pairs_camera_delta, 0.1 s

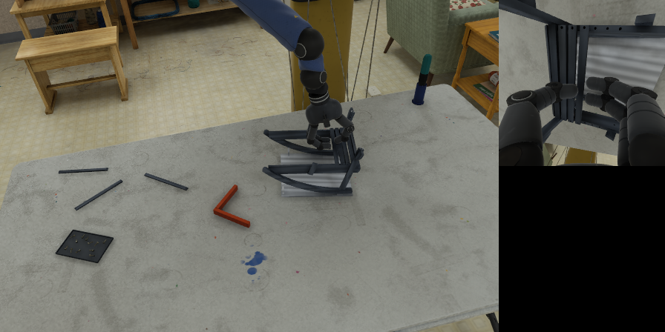R 274 -74 1415, 34 71 61, -94 23 25, 11, tips 0 -18 159, 15 16 160, -15 16 161. Base. Camera 1038, -7 -75 -66

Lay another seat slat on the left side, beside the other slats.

position x=-4 y=-9 z=-8 thumb thumb_x=+0 thumb_y=-1 thumb_z=+0 index index_x=+0 index_y=+0 index_z=+0 middle middle_x=+0 middle_y=+0 middle_z=+0 | base forward=+0 left=+0 turn_left=+0.0
